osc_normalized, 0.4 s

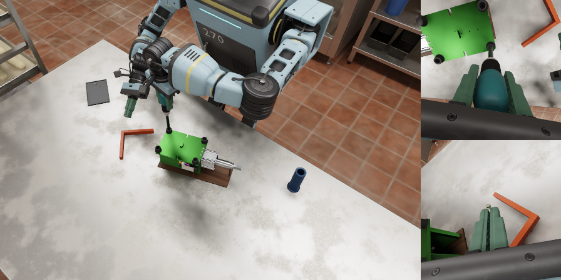R 469 -178 125, 80 31 -52, 9 -91 -41, 2. L 425 -6 272, 0 -1 -100, -12 -99 0, 34. Base. Camera 914 551 1074, -47 -35 -81, -62 79 2

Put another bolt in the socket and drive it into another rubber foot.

[0.011, 0.256, 0.050, -0.122, -0.235, 0.294, 1.00, 0.000, 0.000, 0.000, 0.000, 0.000, 0.000, 0.99, 0.000, 0.000, 0.000]
